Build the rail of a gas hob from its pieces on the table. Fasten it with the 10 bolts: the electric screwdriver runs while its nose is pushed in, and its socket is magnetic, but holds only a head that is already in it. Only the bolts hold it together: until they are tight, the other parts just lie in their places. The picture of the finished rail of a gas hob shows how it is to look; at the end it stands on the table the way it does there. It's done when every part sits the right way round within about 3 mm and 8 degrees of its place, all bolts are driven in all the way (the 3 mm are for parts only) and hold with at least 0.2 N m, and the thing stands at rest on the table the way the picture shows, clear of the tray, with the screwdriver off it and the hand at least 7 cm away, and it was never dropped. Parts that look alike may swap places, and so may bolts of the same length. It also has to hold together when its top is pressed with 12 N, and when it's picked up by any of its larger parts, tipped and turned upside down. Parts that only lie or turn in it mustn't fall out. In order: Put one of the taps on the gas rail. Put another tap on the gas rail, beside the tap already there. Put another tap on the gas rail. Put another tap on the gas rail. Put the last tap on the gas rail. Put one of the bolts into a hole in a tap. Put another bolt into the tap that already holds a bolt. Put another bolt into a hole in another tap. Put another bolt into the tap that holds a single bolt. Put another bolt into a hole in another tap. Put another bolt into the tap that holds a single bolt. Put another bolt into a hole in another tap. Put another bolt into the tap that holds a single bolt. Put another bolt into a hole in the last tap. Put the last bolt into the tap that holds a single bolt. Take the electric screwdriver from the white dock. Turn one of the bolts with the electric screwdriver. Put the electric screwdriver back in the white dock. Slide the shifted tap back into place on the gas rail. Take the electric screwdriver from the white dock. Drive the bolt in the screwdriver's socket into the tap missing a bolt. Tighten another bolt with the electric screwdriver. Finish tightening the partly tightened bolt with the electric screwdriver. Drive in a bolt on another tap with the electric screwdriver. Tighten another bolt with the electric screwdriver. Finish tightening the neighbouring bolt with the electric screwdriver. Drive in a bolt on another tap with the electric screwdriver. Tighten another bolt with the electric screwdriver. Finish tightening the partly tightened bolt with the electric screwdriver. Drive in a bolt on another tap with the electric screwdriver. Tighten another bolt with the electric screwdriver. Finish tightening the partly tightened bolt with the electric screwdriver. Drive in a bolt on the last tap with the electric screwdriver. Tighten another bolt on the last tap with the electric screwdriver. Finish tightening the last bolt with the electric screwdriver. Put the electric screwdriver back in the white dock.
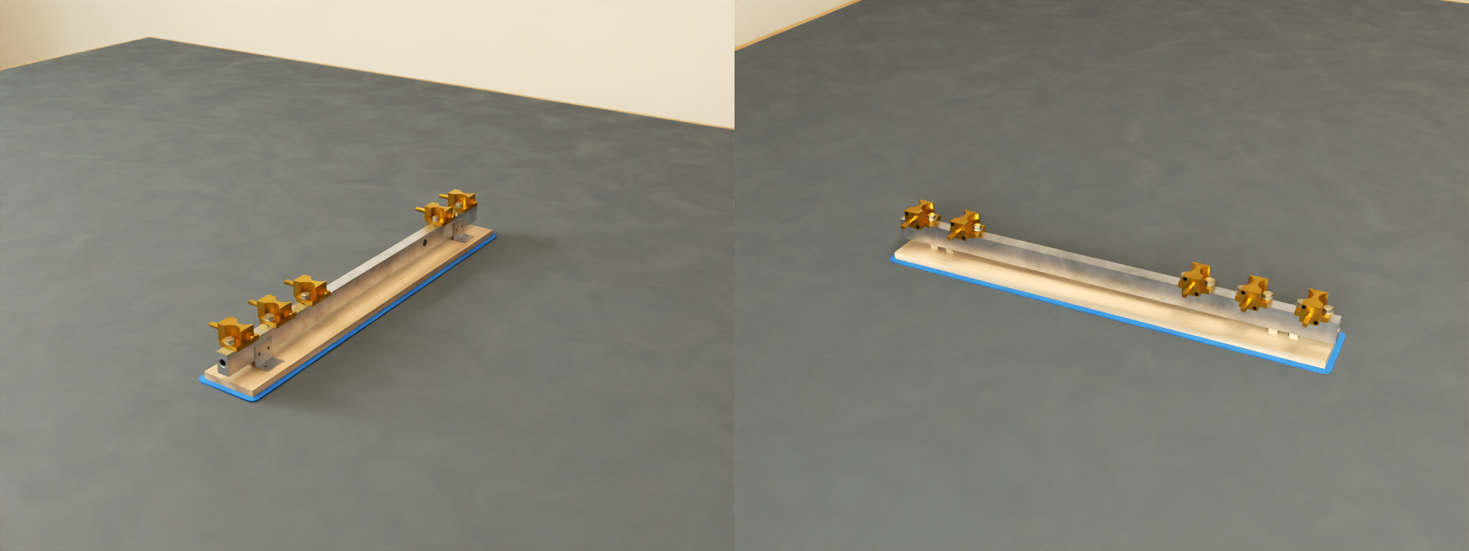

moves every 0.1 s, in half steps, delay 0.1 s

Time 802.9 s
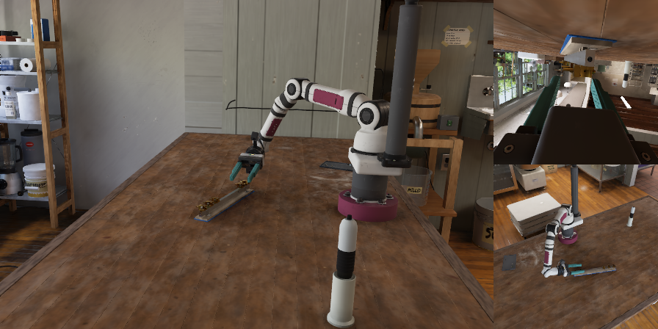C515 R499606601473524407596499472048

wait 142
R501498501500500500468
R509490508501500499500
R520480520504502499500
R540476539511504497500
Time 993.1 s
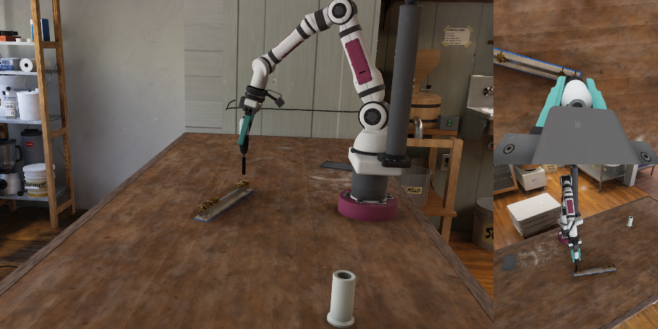C515 R499578613475597506525500597030

hold
hold
hold
hold
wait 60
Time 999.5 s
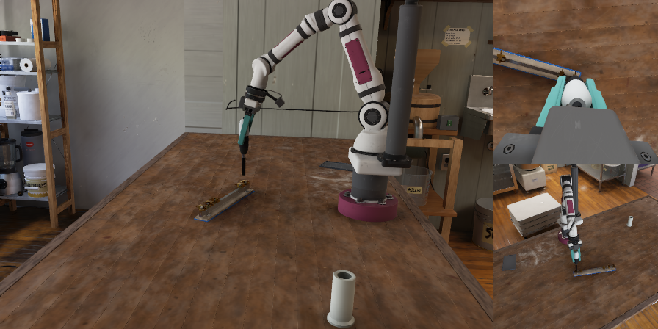C515 R499578613475597506525500597030

hold
hold
hold
hold
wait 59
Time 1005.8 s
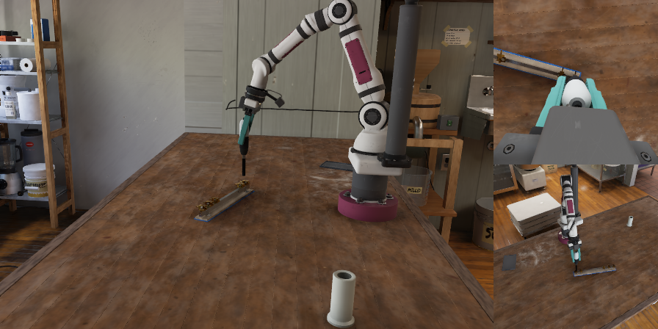C515 R499578613475597506525500597030

hold
hold
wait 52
R503488491
R504474479500498500500
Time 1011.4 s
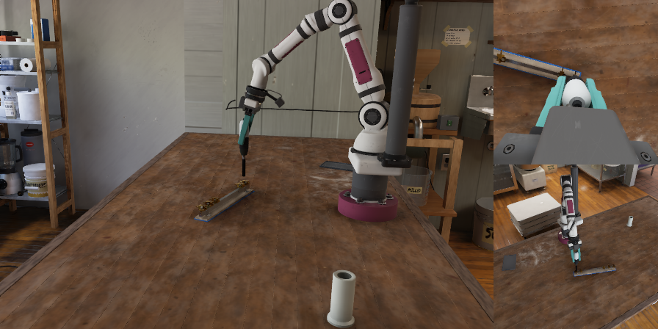C515 R499577613475597506525500597030

R511466452500492500500
R519464423500486500500
R524466404499480501500
R527472395497476500500
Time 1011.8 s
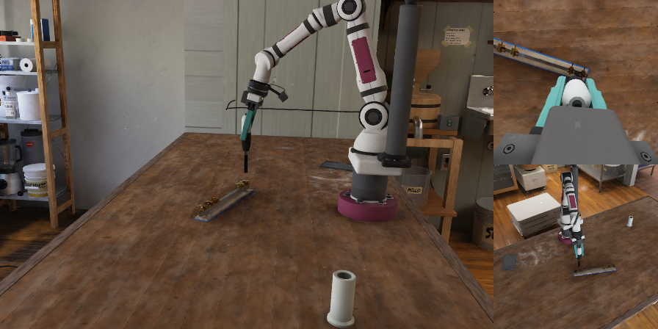C515 R502571603475597506520499598030

R528478391499472499500
R531484385499472499500
R531486385497472500500
R530486387497470500500
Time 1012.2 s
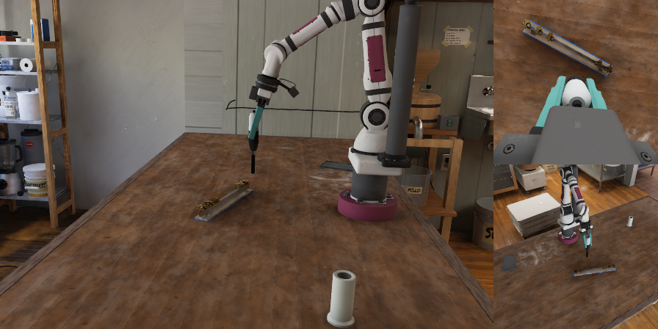C515 R507567581474597502502498600030

R528486388496470499500
R527488387496470499500
R527490387497470500500
R527492387497470500500
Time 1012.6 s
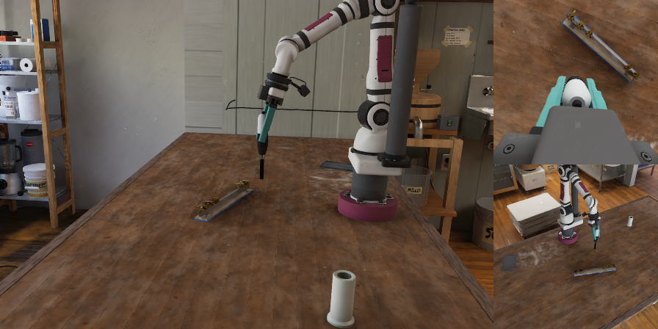C515 R513564558474597497482498598030

R528494385496470499500
R528494385496470499500
R528492385497470500500
R531492385497470500500
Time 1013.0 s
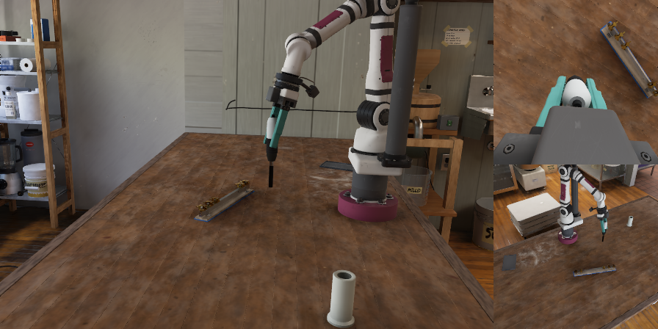C515 R518563534475596491462498592030

R534492385496470499500
R533494386496470499500
R530494387496468499500
R527494387497470500500
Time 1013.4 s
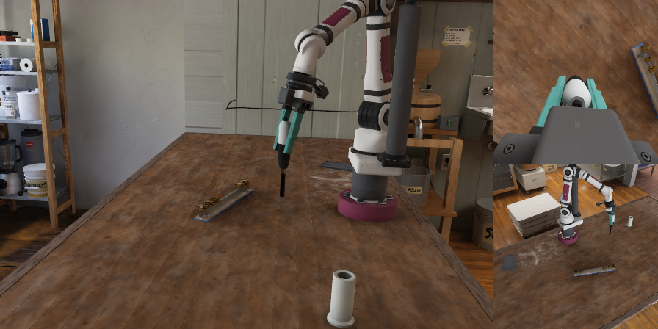C515 R525561508478596486441499581030

R530496387497470500500
R531496388497470500500
R533496386496470499500
R533496386496472499500
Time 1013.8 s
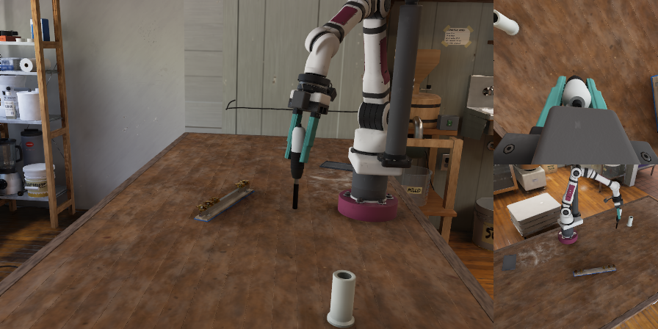C515 R531561484482596481425499567030

R530498387497472500500
R528496388497472500500
R528498388497472500500
R530500387496474501500
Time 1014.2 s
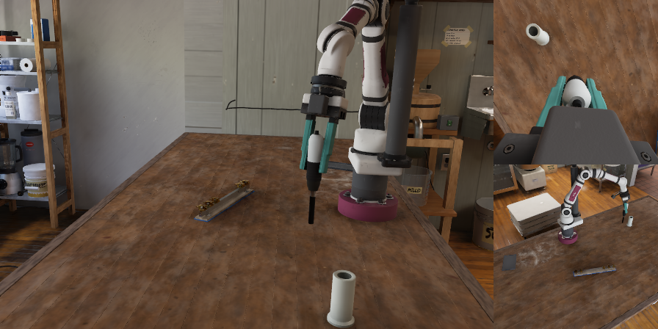C515 R537560464486597478415499553030

R530502392496476501500
R529504399497478500500
R523506411497482500500
R519506423497486500500
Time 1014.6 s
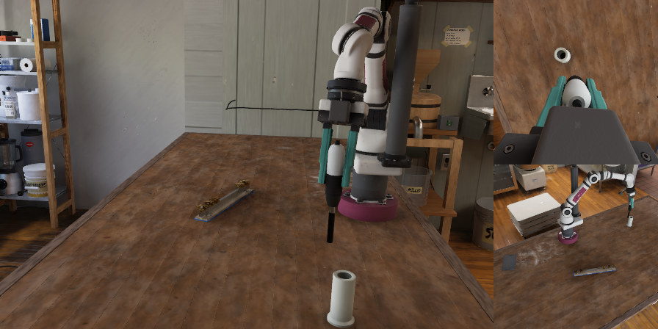C515 R543561442489597476407499538030

R513506440
R509508456497496500500
R505508474
hold
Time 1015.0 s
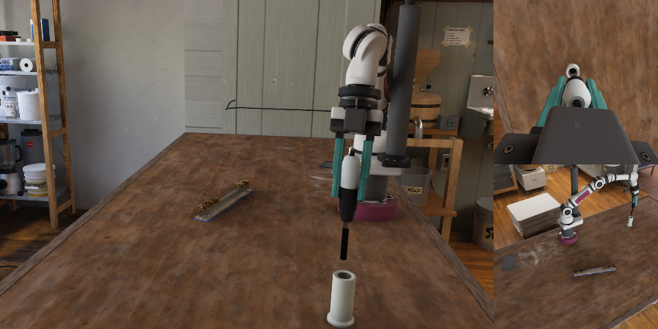C515 R546562429491596475405499531030

R500500497
hold
hold
hold
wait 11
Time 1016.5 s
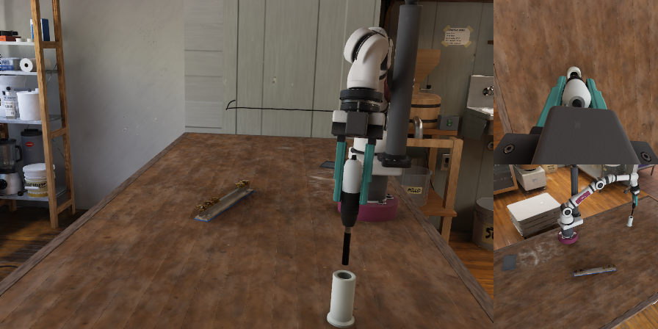C515 R546563428491596474405500531030

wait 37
R500512500
R501536499
R501552499
R500552500
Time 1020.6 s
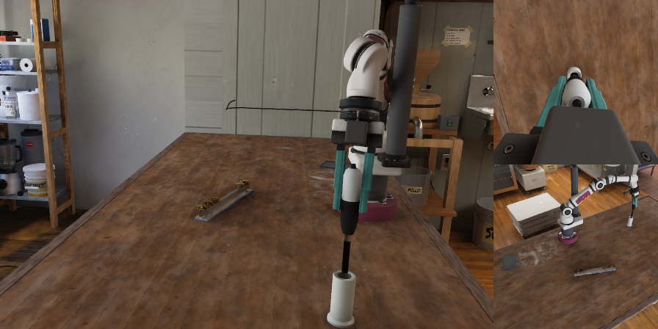C515 R546568428491596474405500531030

R501548501
R501542501
R500536500
R500530500
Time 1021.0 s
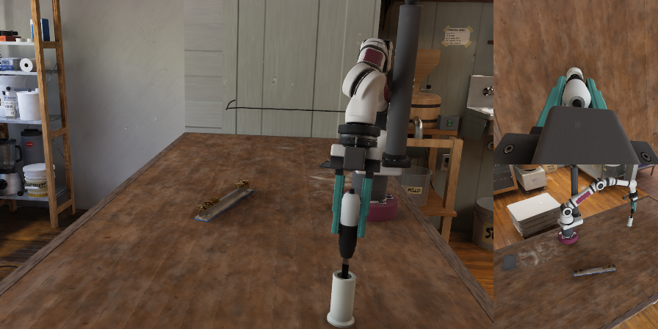C515 R546578428491596474405500531030

R499524501
R497518500
R497510500
hold
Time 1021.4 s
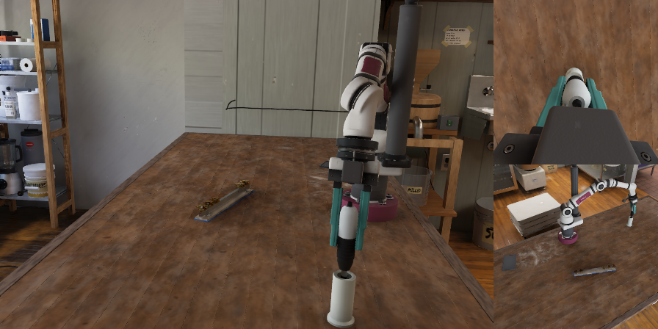C515 R546583428491596474405500531030

hold
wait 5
R500502500
R500506500
R500508500
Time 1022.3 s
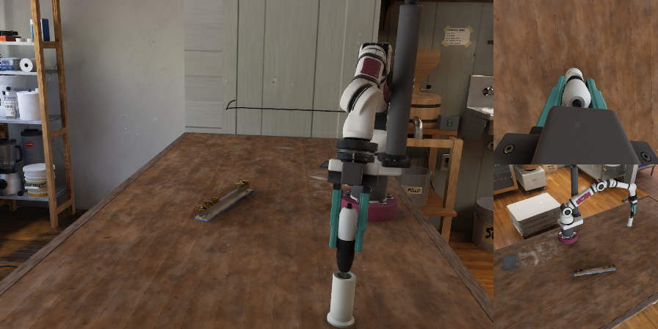C515 R546584428491596474405500531030

R500510500
R500510500
R500508500
R501508501
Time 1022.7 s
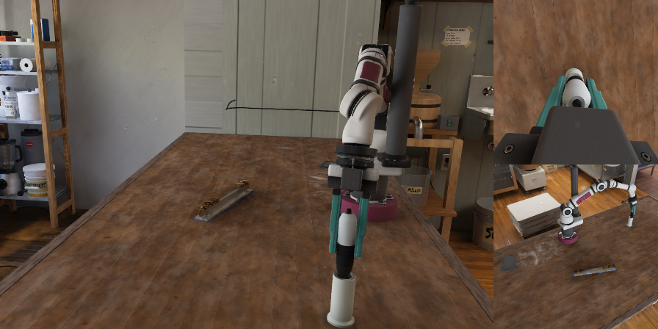C515 R546586427491596474405500531030

R501508501
R501506501
hold
hold
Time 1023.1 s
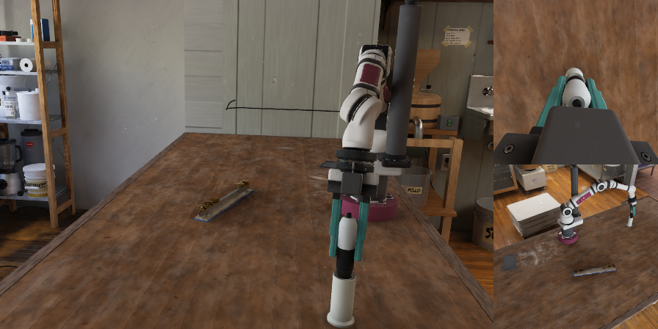C515 R546588428491596474405500531030

hold
hold
hold
hold
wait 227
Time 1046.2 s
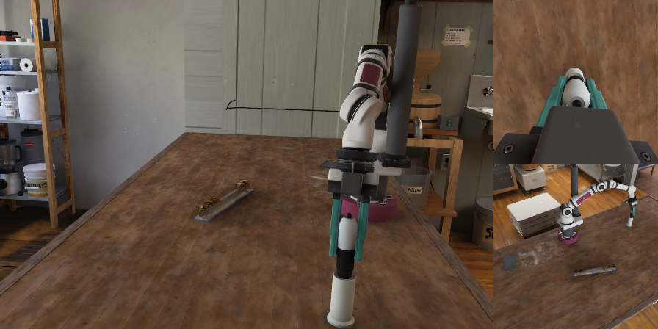C515 R546588428491596474405500531030

hold
hold
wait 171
R499500499500500500514
hold
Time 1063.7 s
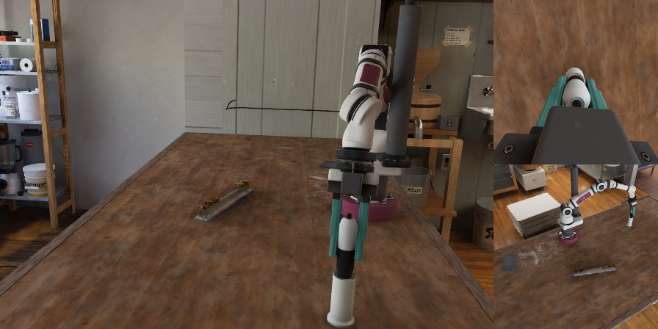C515 R546588428492596474405500531030

hold
hold
R500502500
R500510500
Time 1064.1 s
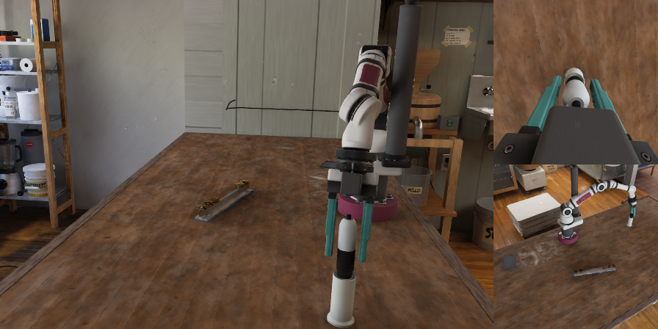C515 R546588428491596474405500531044

R500516500
R501516499
R501512499
R500510500
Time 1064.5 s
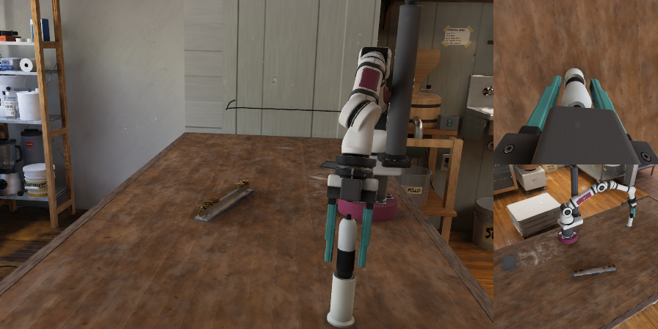C515 R546591427491596474405500531044

R500508500
hold
hold
R500500500500500500460
R500500500500500500460
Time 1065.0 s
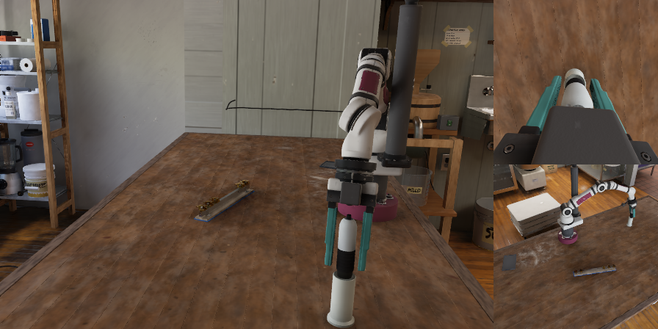C515 R546592427491596474405500531044

R500500500500500500460
R500500500500500500490
R500500500501500501490
R500500500501500501490
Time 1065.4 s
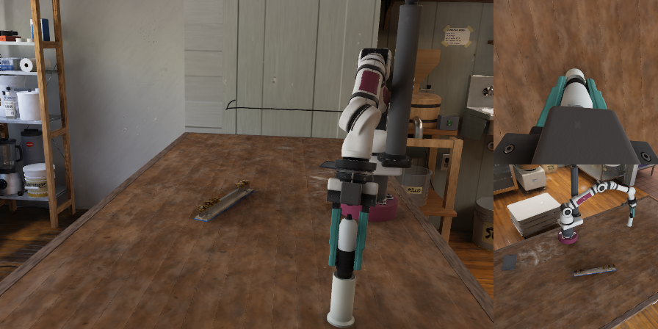C515 R546592427491596474405500531030

R500500500500500500500
hold
hold
hold
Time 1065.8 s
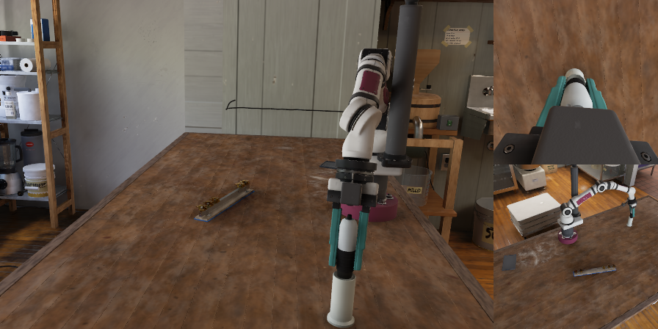C515 R546592427491596475405500531030

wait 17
R500496500
R500490500
R500482500
R500478500
R500482500
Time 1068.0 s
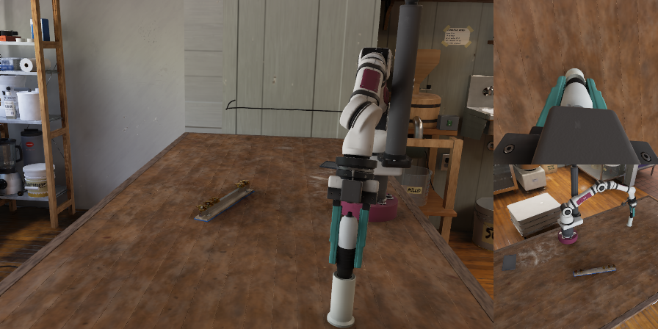C515 R546590427491596475405500531030

R500490500
hold
hold
hold
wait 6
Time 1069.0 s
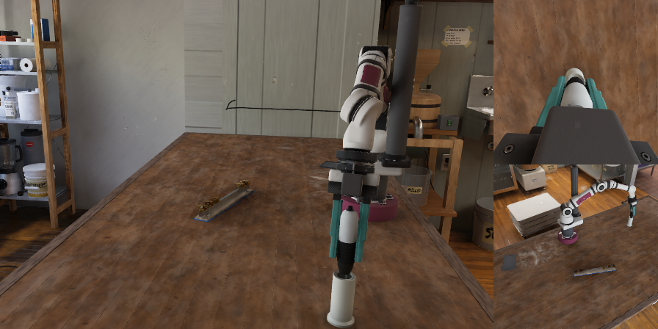C515 R546588427491596475405500531030

hold
hold
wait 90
R500486500
R503466500
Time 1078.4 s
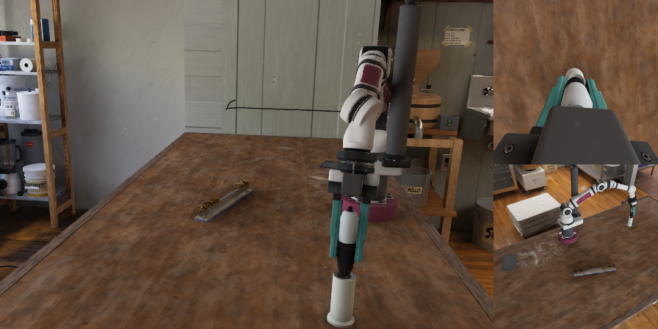C515 R546588427491596475405500531030

R503452500
R500452500
R500460500
R499468501
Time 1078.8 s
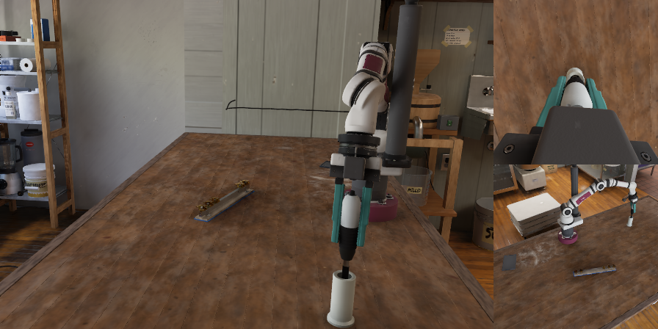C515 R546580427491596475405500531030

R497478500
hold
R500498500
hold
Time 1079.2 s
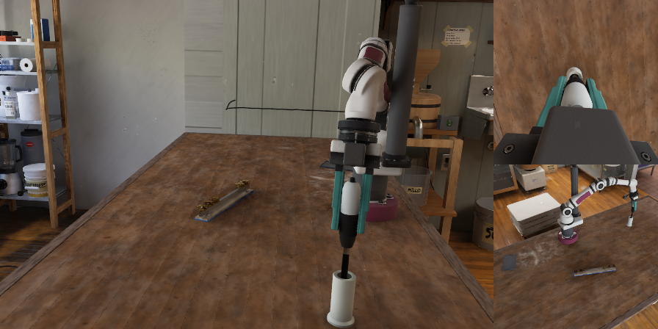C515 R546575427491596475405500531030

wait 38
R500498500500500500504
hold
hold
hold
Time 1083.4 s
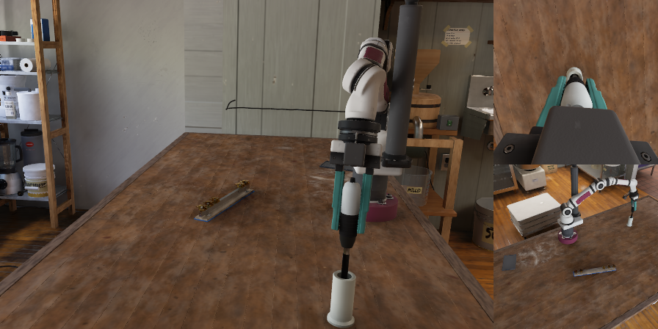C515 R546575427491596475405500531030

hold
hold
hold
hold
hold
hold
hold
hold
hold
hold
hold
hold
hold
hold
hold
hold
hold
hold
hold
hold
hold
hold
hold
hold
hold
hold
hold
hold
hold
hold
hold
hold
hold
hold
hold
hold
hold
hold
hold
hold
hold
hold
hold
hold
hold
hold
R500498500500500500490
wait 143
R500494500
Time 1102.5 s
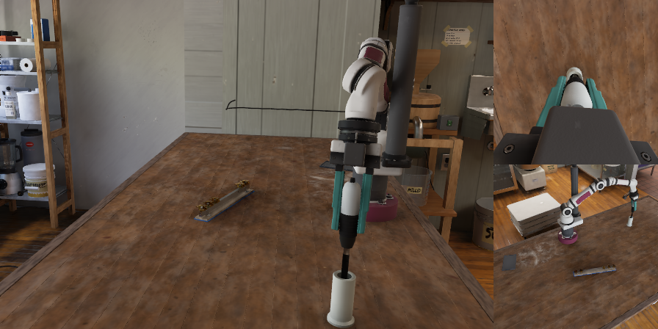C515 R546575427491596475405500531030

R500484500
R500470500
R500460500
R496458513500502500500
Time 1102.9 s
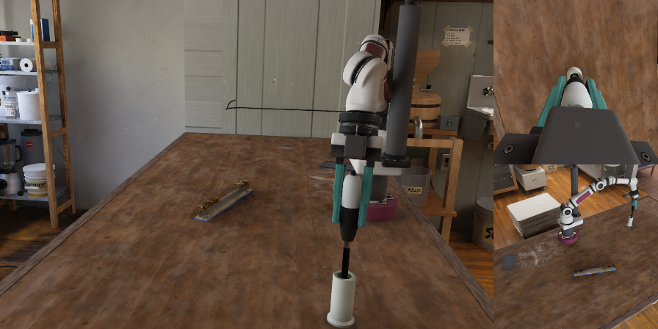C515 R546571427491596475405500531030

R489468540500506500500
R480478570500512500500
R476488594501518499500
R473492608503522500500
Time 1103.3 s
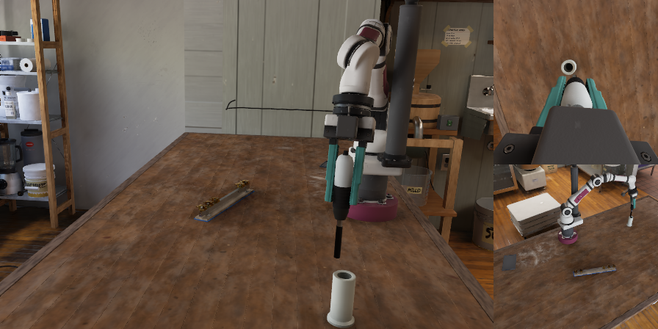C515 R543565437490596474407500537030

R472496612503526500500
R470500611503528500500
R470502611504528499500
R470504611504528499500
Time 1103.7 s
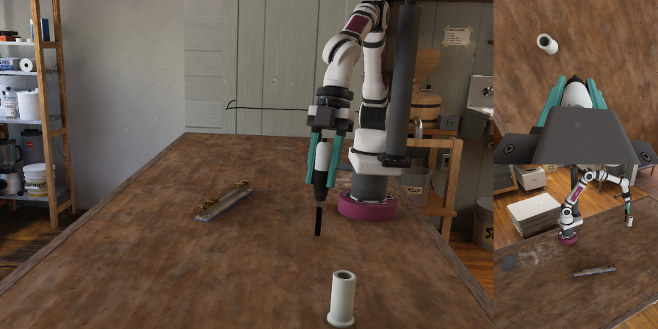C515 R537565460485596476415500553030

R472504609503528500500
R472504609503528500500
R472504609503528500500
R470504611503530500500
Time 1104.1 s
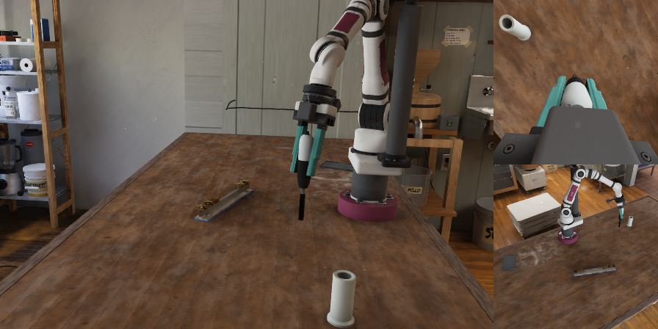C515 R532566483481596480427501569030

R470504611503530500500
R469504612503530500500
R467502611503530500500
R469502609503530500500
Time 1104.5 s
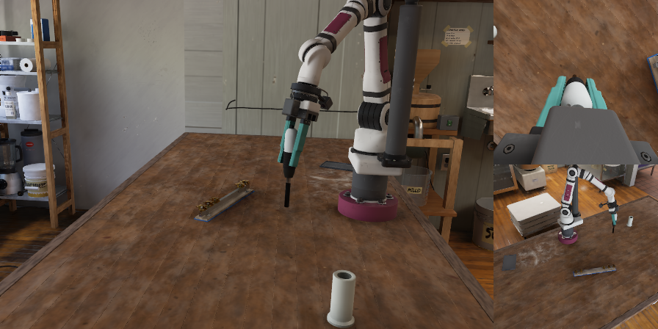C515 R526567506478596484443501582030

R469502609503528500500
R469502612503528500500
R470504613504530501500
R473506613504530501500
